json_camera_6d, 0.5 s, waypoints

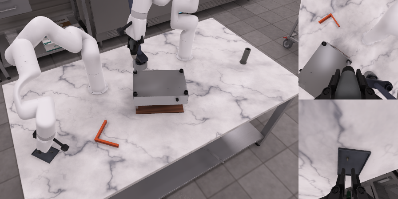R -497 228 1121, -33 55 77, -28 72 -64, 13. L -82 -276 1178, -22 77 60, -62 -58 52, 36. Camera 1049, 0 -66 -75
{"right": {"position": [-0.497, 0.228, 1.121], "rotation": [0.900, 0.429, 0.080, -0.285, 0.716, -0.637], "gripper": 0.013}, "left": {"position": [-0.082, -0.276, 1.178], "rotation": [-0.750, 0.265, -0.605, -0.625, -0.584, 0.519], "gripper": 0.036}}

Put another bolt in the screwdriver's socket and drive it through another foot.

{"right": {"position": [-0.498, 0.228, 1.121], "rotation": [0.900, 0.429, 0.080, -0.285, 0.716, -0.637], "gripper": 0.013}, "left": {"position": [-0.078, -0.275, 1.178], "rotation": [-0.748, 0.259, -0.610, -0.625, -0.582, 0.520], "gripper": 0.026}}
